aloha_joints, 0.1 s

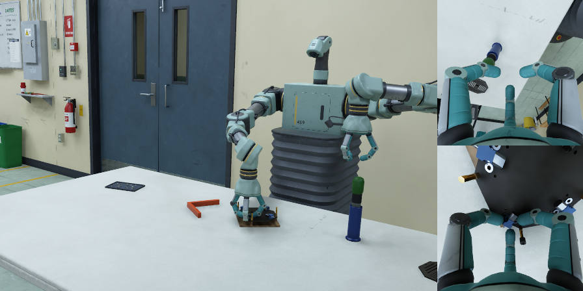R joints 77 -1 -92 45 -127 95 113, 606 4 21, 0 0 -100, 8 100 0, 25, tips 0 -21 130, 19 11 129, -16 10 129. L joints 107 58 -95 113 -117 117 -117, 437 303 251, 0 0 -100, -68 -73 0, 36, tips 0 26 132, 23 -13 133, -22 -13 133. Torso joints 333. Base. Camera 1809 721 538, -80 -57 -18, -58 81 3
[1.866, 1.018, -1.656, 1.977, -2.047, 2.036, -2.038, 0.25, 0.000, 0.026, 0.132, 0.023, -0.013, 0.133, -0.022, -0.013, 0.133, 1.346, -0.021, -1.610, 0.790, -2.210, 1.658, 1.976, 0.18, 0.000, -0.021, 0.130, 0.019, 0.011, 0.129, -0.016, 0.010, 0.129, 0.333, 0.000, 0.000, 0.000]

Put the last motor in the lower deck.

[1.866, 1.018, -1.656, 1.978, -2.047, 2.036, -2.038, 0.25, 0.000, 0.026, 0.132, 0.023, -0.013, 0.133, -0.023, -0.013, 0.133, 1.372, -0.005, -1.610, 0.832, -2.207, 1.683, 1.989, 0.25, 0.000, -0.026, 0.132, 0.023, 0.013, 0.132, -0.023, 0.013, 0.132, 0.333, 0.000, 0.000, 0.000]
